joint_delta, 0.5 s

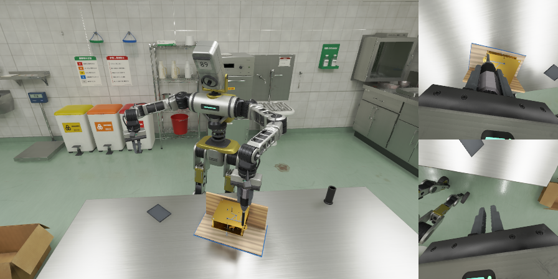R joints 65 58 -55 105 81 -106 -9, 432 -299 1051, 0 0 -100, 77 -64 0, 12. L joints 97 42 -101 57 97 -86 18, 571 358 1047, 2 1 -100, 6 -100 -1, 33. Torso joints 490. Base. Camera 1246 516 1650, -81 -37 -44, -42 91 0

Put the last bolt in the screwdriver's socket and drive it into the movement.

R499501500501500501500500 L493500501501498507501490 B500500500
